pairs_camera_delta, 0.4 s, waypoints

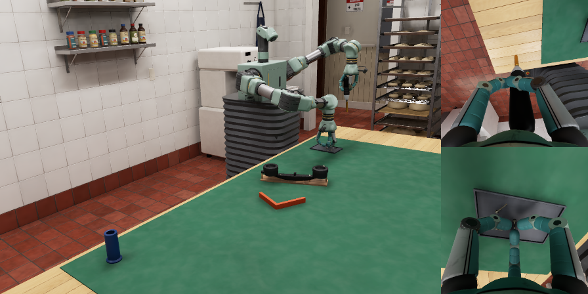R 574 -3 2109, 5 95 30, -48 -24 84, 11, tips 0 -14 132, 12 7 132, -11 7 132. L 769 -340 2317, 4 96 29, -34 29 -90, 29, tips 0 -9 137, -5 -17 143, -41 3 143. Base. Camera 671, -5 -95 -30

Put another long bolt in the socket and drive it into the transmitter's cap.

R: position x=+10 y=-14 z=+10 rotation rx=-0.5 ry=-0.7 rz=+0.0 grip=+1 thumb thumb_x=+0 thumb_y=+0 thumb_z=+0 index index_x=+0 index_y=+0 index_z=+0 middle middle_x=+0 middle_y=+0 middle_z=+0 | L: position x=+0 y=-1 z=+0 rotation rx=-0.1 ry=+0.3 rz=+0.2 grip=-14 thumb thumb_x=+0 thumb_y=-9 thumb_z=-8 index index_x=-22 index_y=+32 index_z=-28 middle middle_x=+44 middle_y=-1 middle_z=-16 | base forward=+0 left=+1 turn_left=+0.0
